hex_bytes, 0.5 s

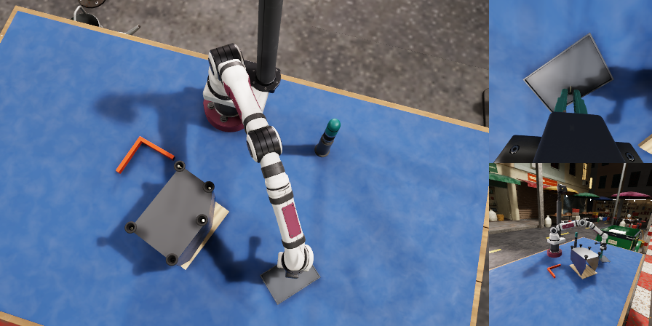R 116 1290 96, 0 100 0, -99 0 12, 12. Camera 1307, -1 95 30, 100 1 0

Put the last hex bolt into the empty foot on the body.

800806817800800800E43
